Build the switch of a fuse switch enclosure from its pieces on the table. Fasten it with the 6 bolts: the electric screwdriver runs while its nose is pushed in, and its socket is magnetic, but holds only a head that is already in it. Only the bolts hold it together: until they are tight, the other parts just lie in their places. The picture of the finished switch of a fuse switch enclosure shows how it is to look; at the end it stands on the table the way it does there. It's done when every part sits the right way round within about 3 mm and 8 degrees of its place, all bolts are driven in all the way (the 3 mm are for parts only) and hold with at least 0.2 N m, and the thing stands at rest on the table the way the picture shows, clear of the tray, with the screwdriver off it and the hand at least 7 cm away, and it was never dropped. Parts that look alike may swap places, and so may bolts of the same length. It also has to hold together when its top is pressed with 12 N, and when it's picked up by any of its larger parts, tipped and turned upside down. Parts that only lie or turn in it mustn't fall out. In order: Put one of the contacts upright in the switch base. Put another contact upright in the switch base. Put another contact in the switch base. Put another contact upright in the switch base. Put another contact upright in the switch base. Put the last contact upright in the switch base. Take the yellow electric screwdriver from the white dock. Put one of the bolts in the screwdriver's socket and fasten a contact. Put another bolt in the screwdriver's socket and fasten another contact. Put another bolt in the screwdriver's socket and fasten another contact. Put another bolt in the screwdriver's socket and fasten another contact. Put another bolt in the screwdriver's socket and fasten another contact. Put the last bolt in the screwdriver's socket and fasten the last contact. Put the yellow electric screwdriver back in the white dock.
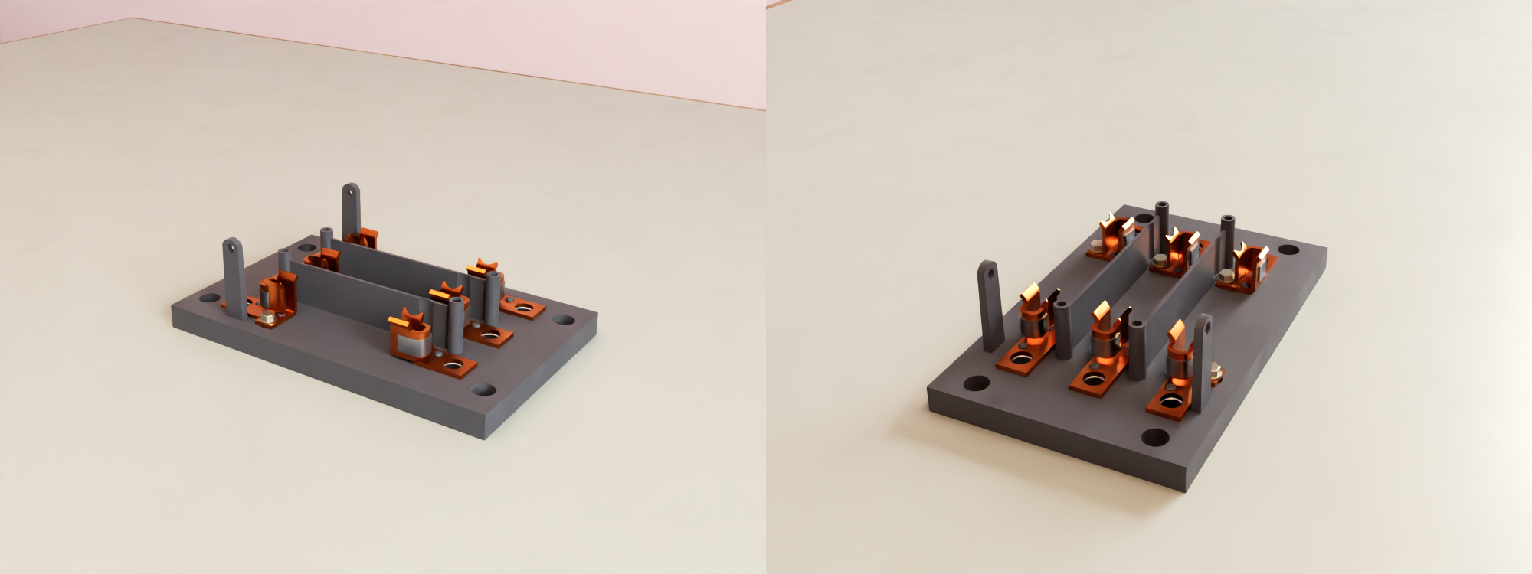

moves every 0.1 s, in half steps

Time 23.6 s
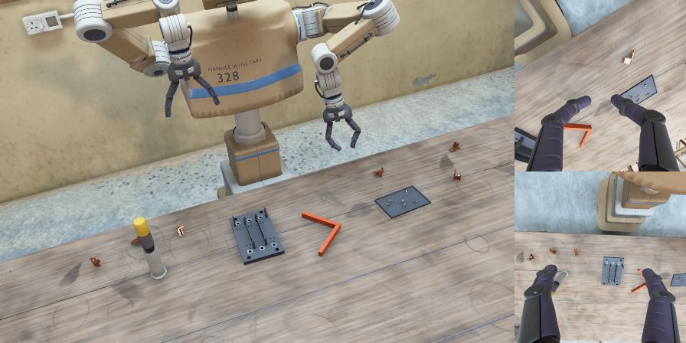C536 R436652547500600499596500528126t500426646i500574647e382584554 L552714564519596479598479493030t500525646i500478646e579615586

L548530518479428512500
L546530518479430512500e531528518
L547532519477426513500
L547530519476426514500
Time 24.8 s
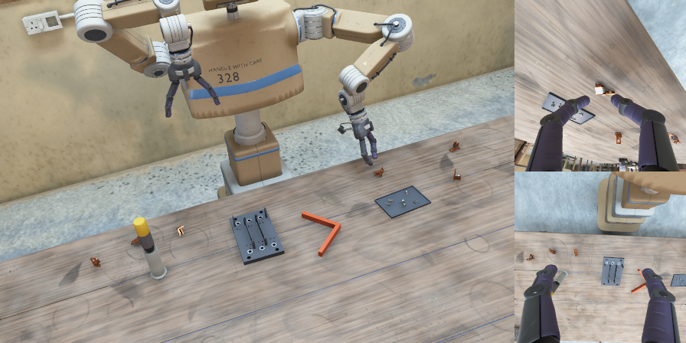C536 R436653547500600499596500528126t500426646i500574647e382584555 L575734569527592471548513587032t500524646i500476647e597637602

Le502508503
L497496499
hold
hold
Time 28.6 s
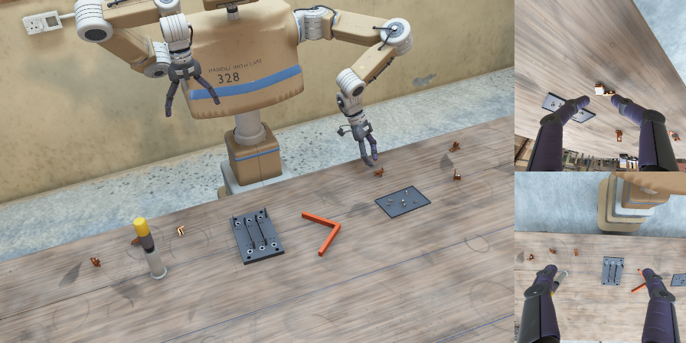C536 R436652547500600499596500528126t500426646i500574647e382584555 L575736569531590468549513586032t500524646i500476647e595640599

L505532497491504480500
L507534493493502486500
L510530491496502493500
L510520493
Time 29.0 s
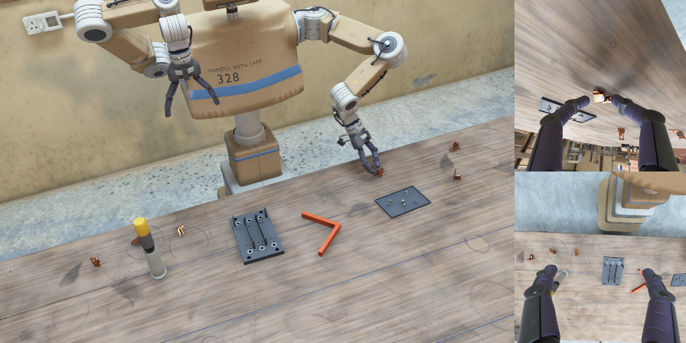C536 R435652547500600499596500528126t500426646i500574647e382584555 L577742567539585464552512585032t500524646i500476647e590647594

L506512498
hold
hold
hold
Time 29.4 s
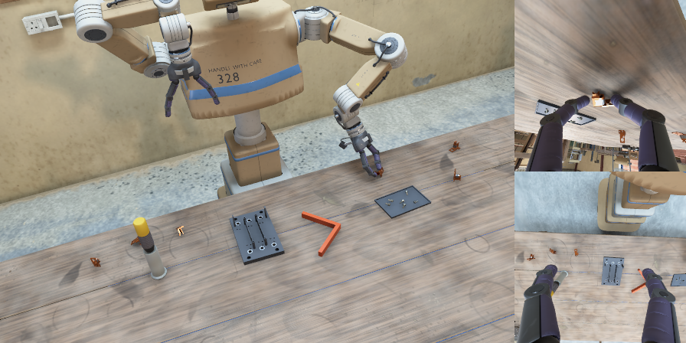C536 R436652547500600499596500528126t500426646i500574647e382584555 L578745567539584464552512584031t500524646i500476647e591648595

hold
hold
Le506508508
L498498501
hold
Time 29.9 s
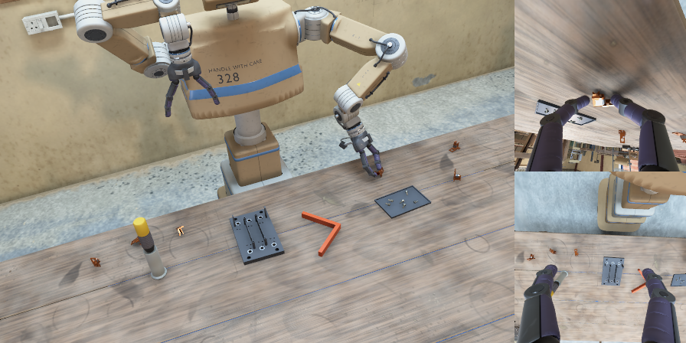C536 R436652547500600499596500528126t500426646i500574647e382584555 L578745567539584464552512584031t500524646i500476647e592649596

L498498501
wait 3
Lt500496500i500505500
hold
Lt500496500i500505500
L498498501t500496500i500505500
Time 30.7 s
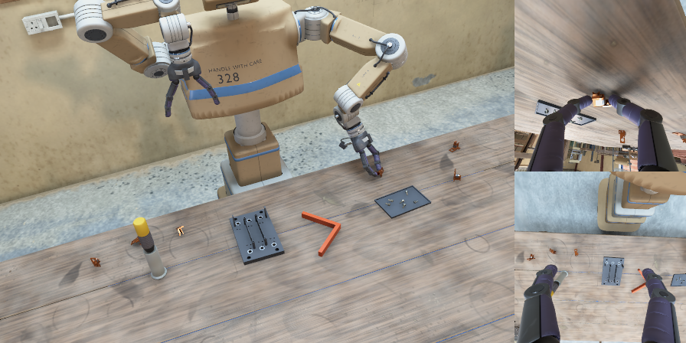C536 R436652547500600499596500528126t500426646i500574647e382584555 L578745566539584464552512584023t500521646i500481647e592649596

Lt500496500i500505500
Lt500496500
Li500504499
Lt500498499i500505498
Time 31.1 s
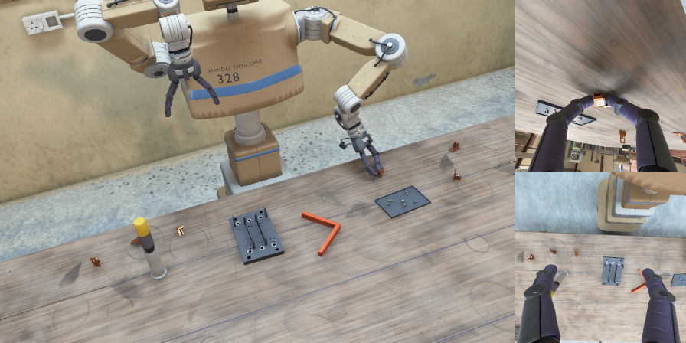C536 R436652547500600499596500528126t500426646i500574647e382584555 L578745566539584464552512584017t500517646i500484647e592649596

Lt500497499i500506498
hold
hold
hold
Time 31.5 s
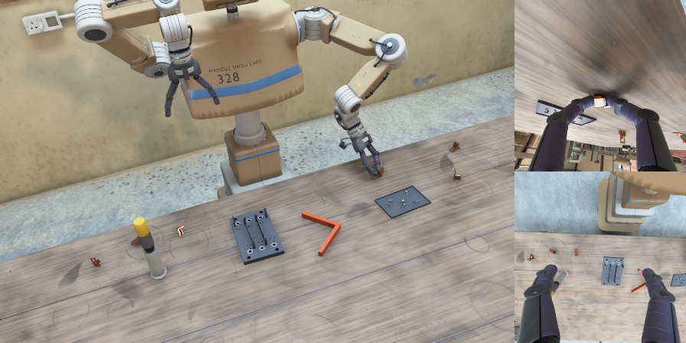C536 R436652547500600499596500528126t500426646i500574647e382584555 L578745566539584464552512584015t500517646i500485646e592649596

hold
Li500504499
hold
Lt500496499
hold
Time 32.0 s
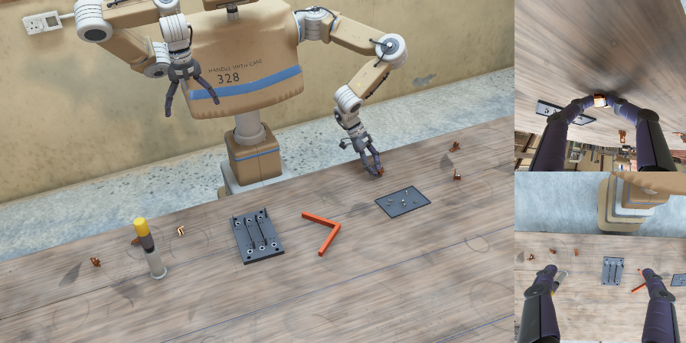C536 R436652547500600499596500528126t500426646i500574647e382584555 L578745566539584464552512584015t500517646i500485647e592649596

hold
Lt500497499
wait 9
L498496501
L498488501
L498480501
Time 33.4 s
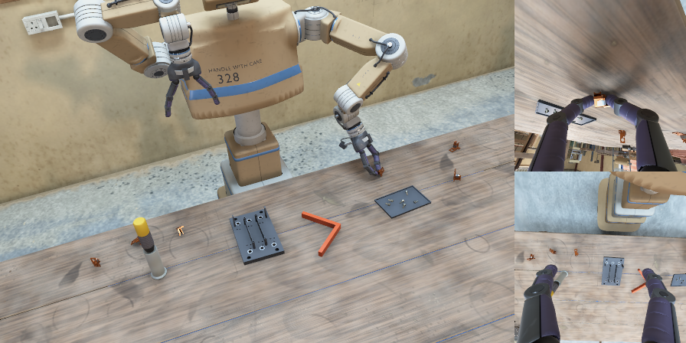C536 R436652547500600499596500528126t500426646i500574647e382584555 L578744566539584464552512584015t500517646i500485647e592649596

L496470501499500503500
L489464498500498507500
L475462495503498519500
L457466490506498534500
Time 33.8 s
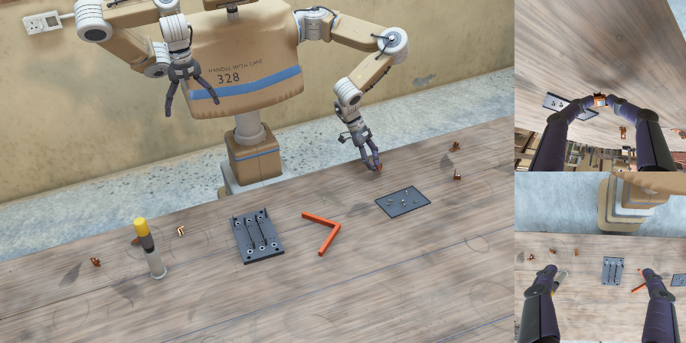C536 R436652547500600499596500528126t500426646i500574647e382584555 L576738566534587464551515585015t500517646i500485647e594644598

L433478483509496552500
L417488477510494565500
L407494473514494575500
L402496472517496578500
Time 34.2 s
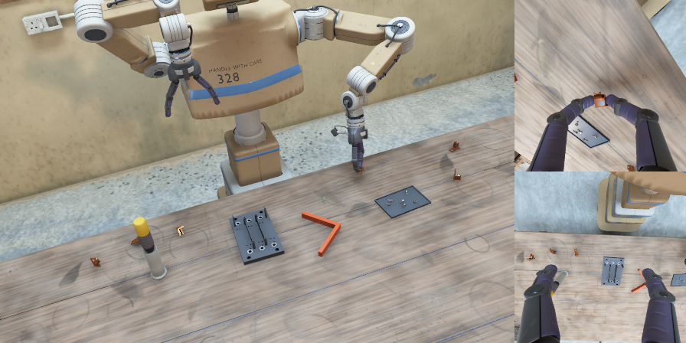C536 R436652547500600499596500528126t500426646i500574647e382584555 L559736562496596473538527589015t500517646i500485647e601642608

L402496472519496574500
L404496473521496570500
L402496472526496571500e475538466
L398498470530498574500
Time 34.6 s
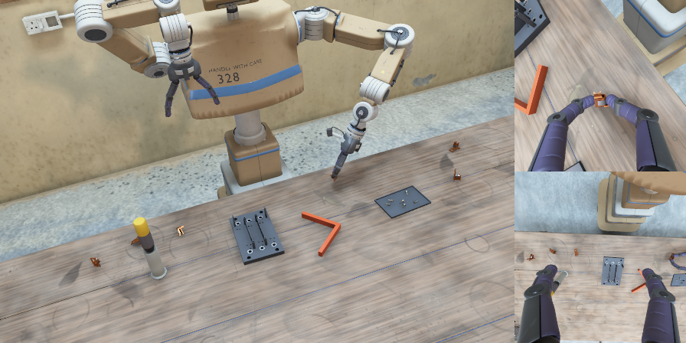C536 R436652547500600499596500528126t500426646i500574647e382584555 L540736557456588484523528593015t500517646i500485647e599648606

L398502470535500573500t500496499
L401506471535502570500
L414514476533502560500
L431520484526502545500t500497499
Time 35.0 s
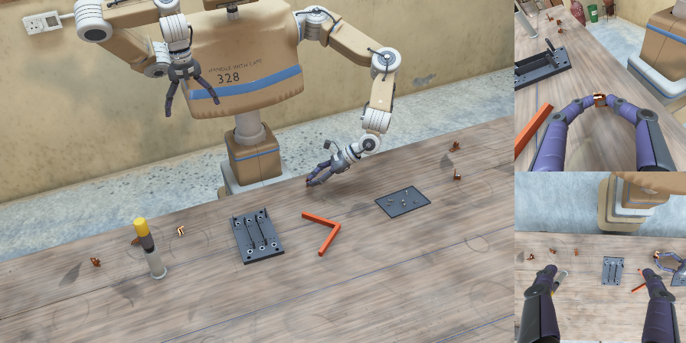C536 R436652547500600499596500528126t500426646i500574647e382584555 L517736550416554505512510599014t500516646i500485647e585662594

L454522492515502529500
L474522498508500516500
L491518501
L497514502
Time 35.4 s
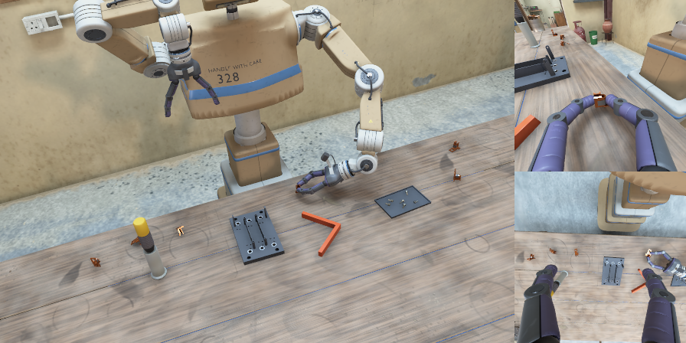C536 R435652547500600499596500528126t500426646i500574647e382584555 L511741549409540510512503599014t500516646i500485647e573670589

L499506503
hold
hold
hold
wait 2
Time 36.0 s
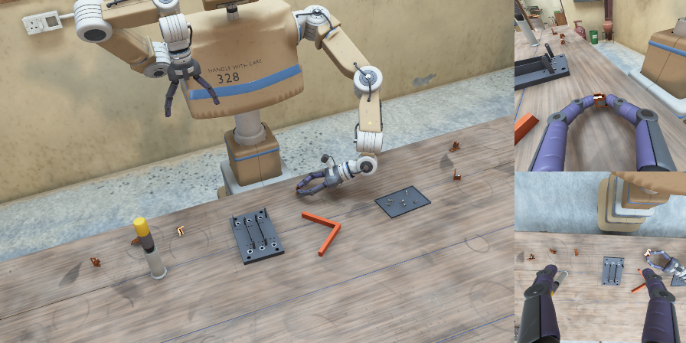C536 R435652547500600499596500528126t500426646i500574647e382584555 L511742549409541509512504599014t500516646i500485647e572671589

hold
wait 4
L500500500498502501500
L500504500499506503500
L498508501502508503500
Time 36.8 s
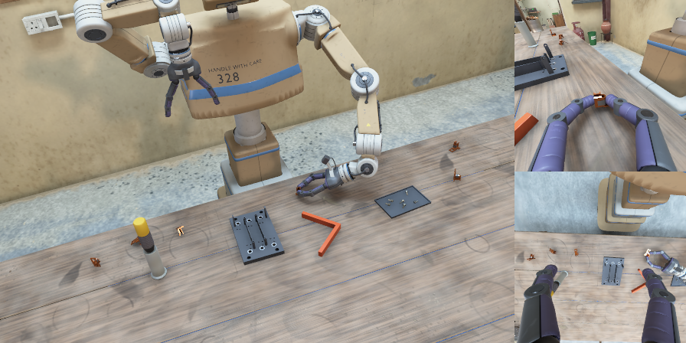C536 R435652547500600499596500528126t500426646i500574647e382584555 L511743549409539512514504599014t500516646i500485647e569671587

L498510501502508503500
L499510503501508502500
L502506503
L502504503500502500500
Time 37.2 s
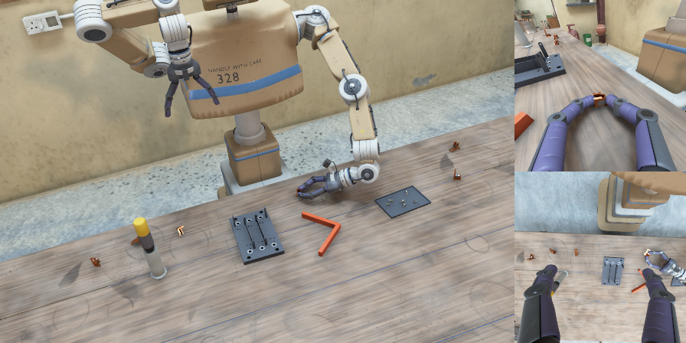C536 R435652547500600499596500528126t500426646i500574647e382584555 L511745548409538516519503598014t500516646i500485647e561674585

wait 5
Li500503499
Lt500499500i500501500
Lt500501500i500499500
Lt500503500i500497500
Lt500505500i500495500
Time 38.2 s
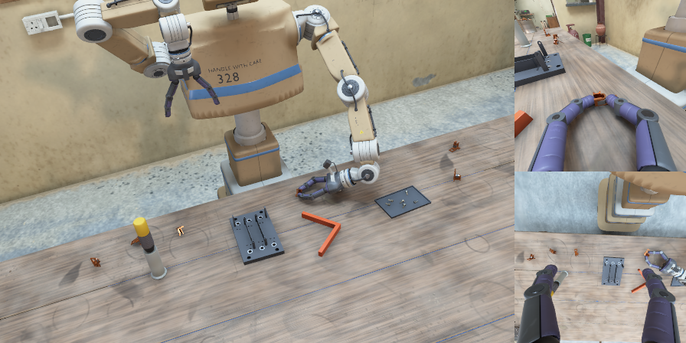C536 R435652547500600499596500528126t500426646i500574647e382584555 L511746549409538516519503598017t500517646i500484647e560675585

Lt500508500i500491500
Lt500505500i500493500
Li500496500
hold
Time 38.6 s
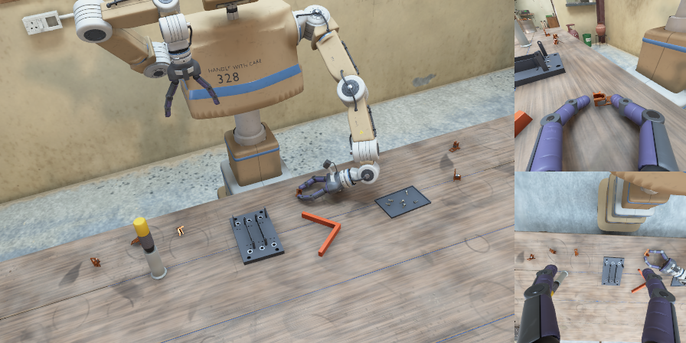C536 R435652547500600499596500528126t500426646i500574647e382584555 L511746549409538516519503598031t500524646i500476647e560675585

hold
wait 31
L499496503499500496500
L498492504498498487500
L496486505498498472500
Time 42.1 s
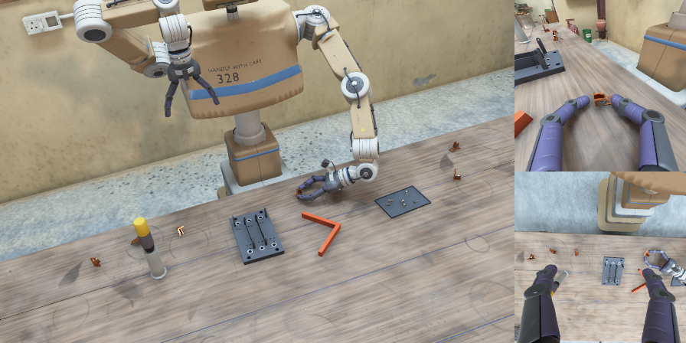C536 R435652547500600499596500528126t500426646i500574647e382584555 L511746548411544515518502598031t500524646i500476647e563673585

L496480505498498453500
L494474506495498436500e565424500
L493472507493496425500
L489470505491494419500
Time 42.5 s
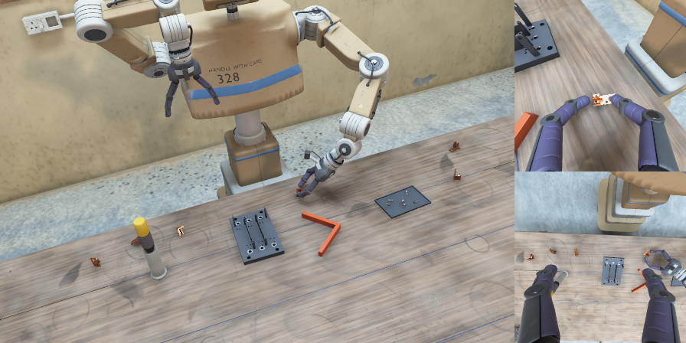C536 R436652547500600499596500528126t500426646i500574647e382584555 L511742549439579511515498599031t500524646i500476647e576659585

L488474503491492419500
L488476503491492422500e418434439
L488480503490494427500
L492484503490494442500
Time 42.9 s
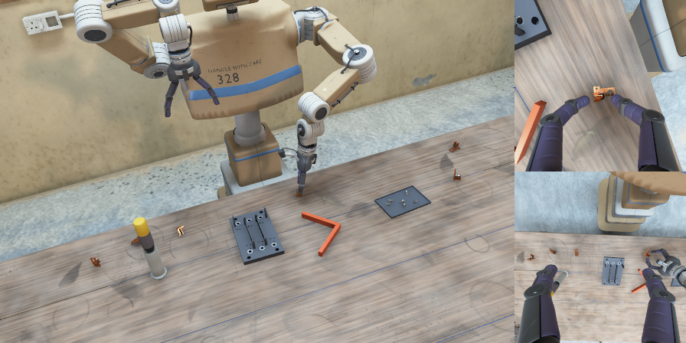C536 R435652547500600499596500528126t500426646i500574647e382584555 L510739549486599502509499600031t500524646i500476647e563646575

L494488502492496460500
L497492502496498476500
hold
L501498504501500497500
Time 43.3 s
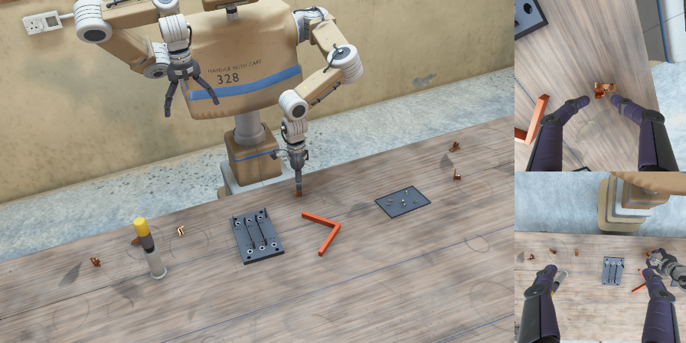C536 R435652547500600499596500528126t500426646i500574647e382584555 L510738549501600500507500600031t500524646i500476647e551643571

hold
hold
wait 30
L501500502
L501504502500498500500
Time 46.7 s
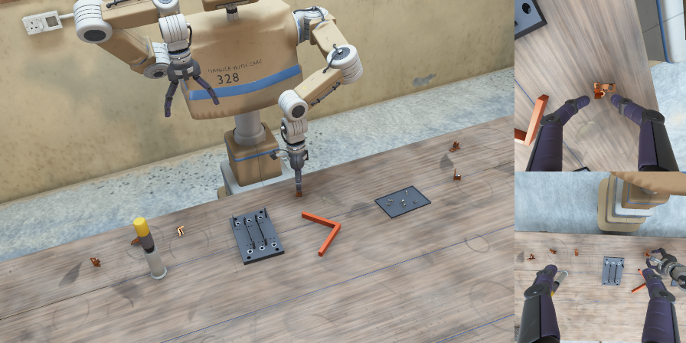C536 R435652547500600499596500528126t500426646i500574647e382584555 L510738549501600500507500600031t500524646i500476647e551644571

L499512503
L499522503500496500500
L499526503500496500500
L502520503500496500500
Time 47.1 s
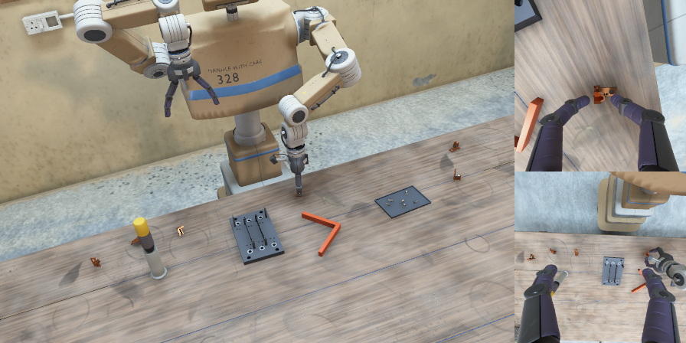C536 R435652547500600499596500528126t500426646i500574647e382584555 L509742549501600501505499600031t500524646i500476647e550647571

L502512503
hold
hold
Lt500495500i500505500
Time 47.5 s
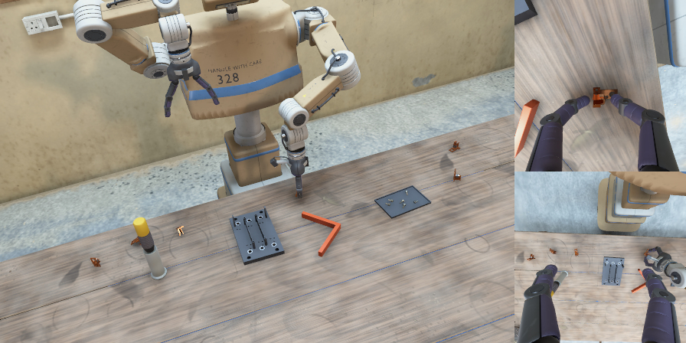C536 R435652547500600499596500528126t500426646i500574647e382584555 L509744549501600501504499600031t500524646i500476647e549648571

hold
Lt500495500i500505500
Lt500495500i500505500
Lt500499499i500502499
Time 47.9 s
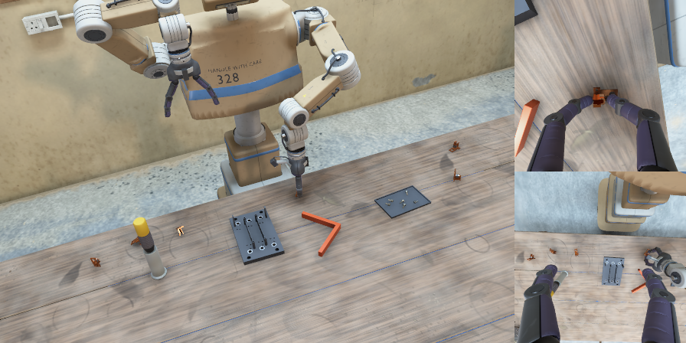C536 R435652547500600499596500528126t500426646i500574647e382584555 L509744549501600501504499600019t500518646i500482647e550648571

Lt500497499i500506498
Lt500497499
hold
hold
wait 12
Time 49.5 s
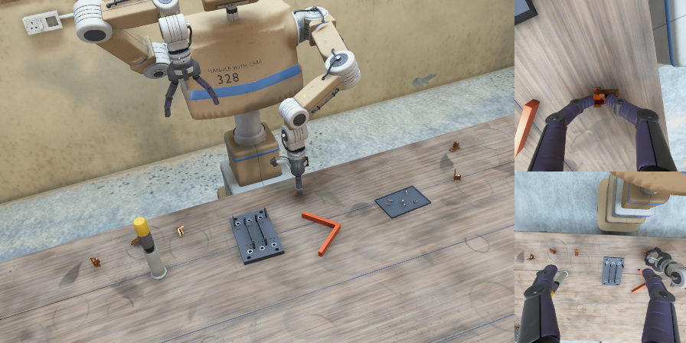C536 R435652547500600499596500528126t500426646i500574647e382584555 L509744549501600501504499600015t500516645i500484646e550648571

L502492503
L502486503
L501474504
L502464506
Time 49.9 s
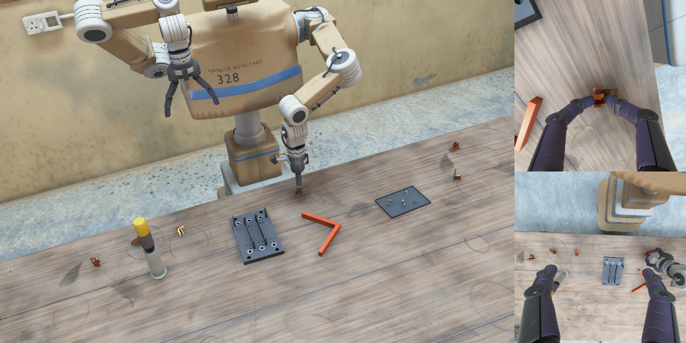C536 R435652547500600499596500528126t500426646i500574647e382584555 L509741549501600500504500600015t500516645i500484646e550647571

L515456512500496500500
L532454515502494499500
L549456520502490499500e548468511
L566460523502486499500
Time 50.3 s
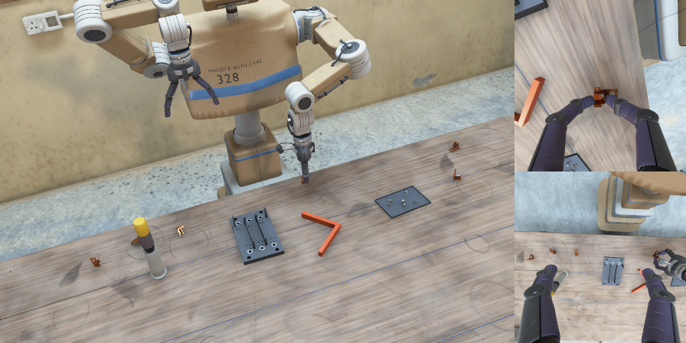C536 R435652547500600499596500528126t500426646i500574647e382584555 L517732552502600501498499600015t500516645i500484646e558641572

L578464530502484499500e570462525
L587466536502482499500e575456532
L592464539501480497500
L597464541501480497500
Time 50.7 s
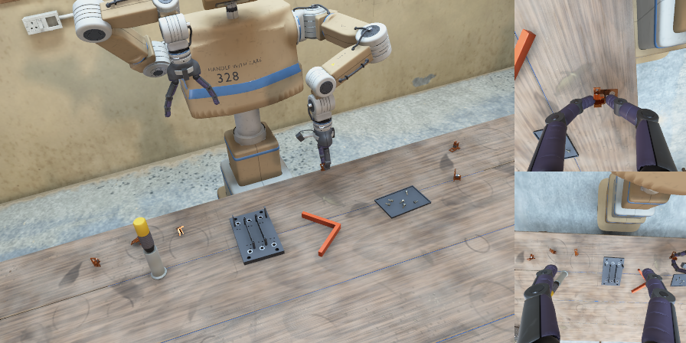C536 R435652547500600499596500528126t500426646i500574647e382584555 L535725559502600501485500599015t500516645i500484646e573633579

L590468536502482499500e571468551
Re505502504 L577470532502484499500e554460548
L559476523502488499500
L539486519502492499500
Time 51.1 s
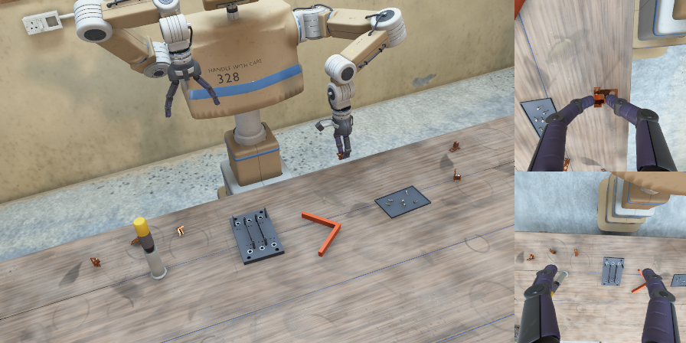C536 R436652547500600499596500528126t500426646i500574647e382584555 L549720565503600501475499597015t500516645i500484646e586627589

L523488509502494499500
L509496506
hold
hold
hold
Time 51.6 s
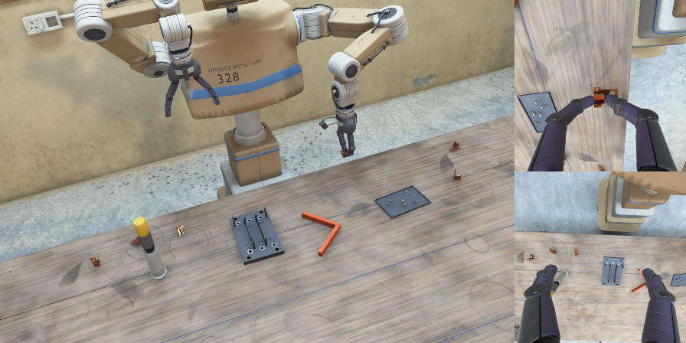C536 R435652547500600499596500528126t500426646i500574647e382584555 L552719566503600502473499596015t500516645i500484646e588626592

B500499500
B502494500
Lt500497499 B505485500
B508474500
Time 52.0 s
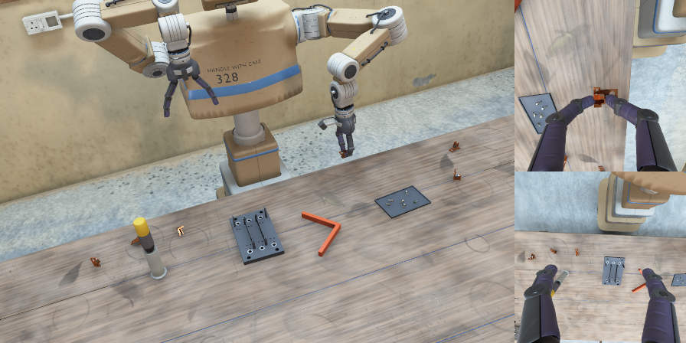C536 R434652546499600499596501528126t500426646i500574647e379584553 L550720565503600502473499596015t500516645i500484646e586626590

B511464500
B513455500
B515447500
L499496503 B518441500
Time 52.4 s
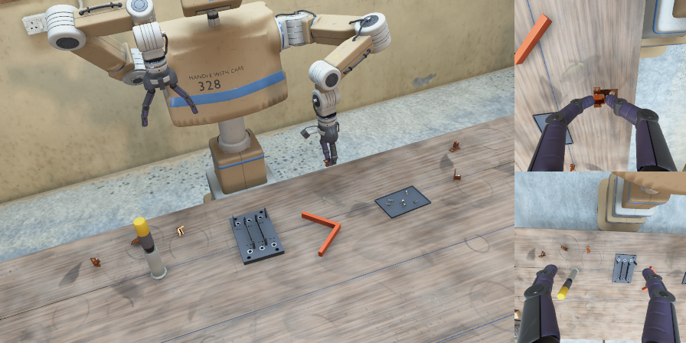C536 R417652535500600499596501528126t500426646i500574647e363584543 L533719554503600502473499596015t500516645i500484646e570626580

B519437500
B520432500
B520433500
B520434500
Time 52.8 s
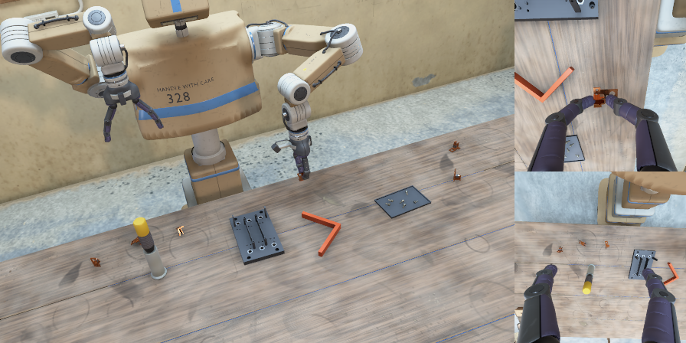C536 R393652520500600499596500528126t500426646i500574647e340584528 L510719538503600502473499596015t500516645i500484646e546626564

B519436500
B517442499
B515447499
B513455500
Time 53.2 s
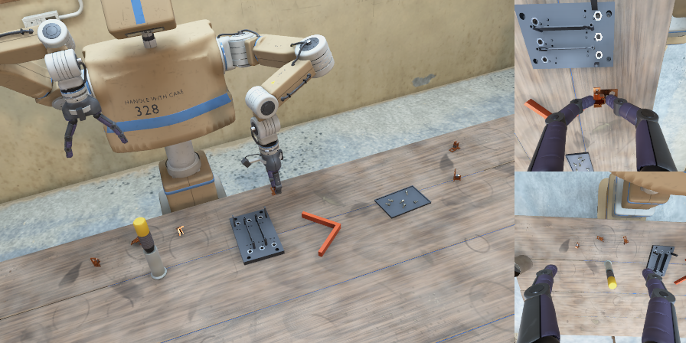C536 R372653506500600499596500528126t500426646i500574647e318584514 L488719524503600502473499596015t500516645i500484646e525626550

B511464500
B508475500
B504486500
hold
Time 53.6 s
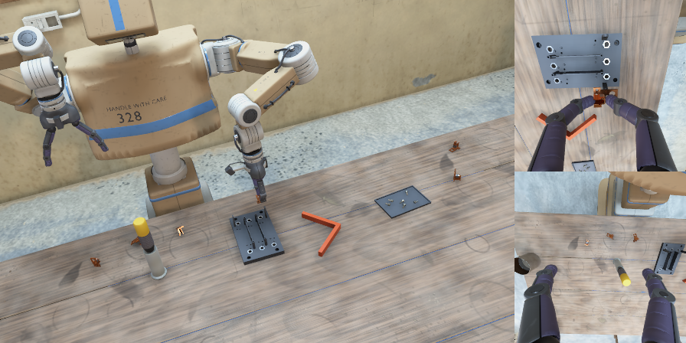C536 R362652499500600499596500528126t500426646i500574647e309584508 L478719518503600502473499596015t500516645i500484646e515626544

hold
hold
hold
hold
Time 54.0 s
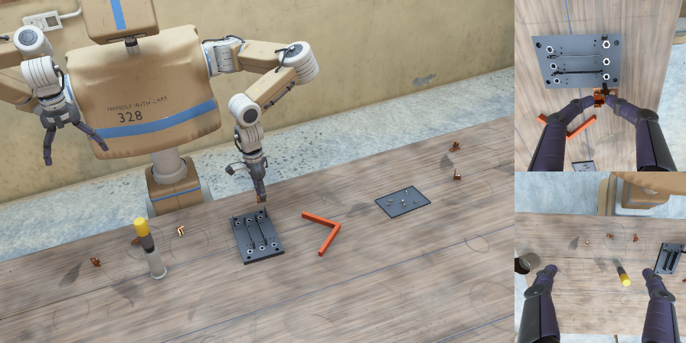C536 R362652500500600499596500528126t500426646i500574647e308584508 L478719518503600502473499596015t500516645i500484646e515626544

hold
hold
hold
hold
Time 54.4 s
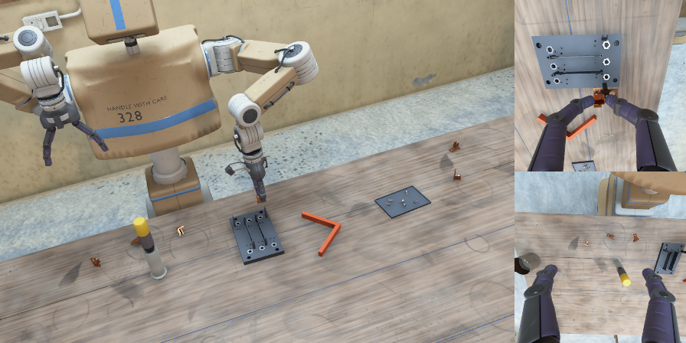C536 R362652500500600499596500528126t500426646i500574647e308584508 L478719518503600502473499596015t500516645i500484646e515626544

hold
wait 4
Li500503500
hold
hold
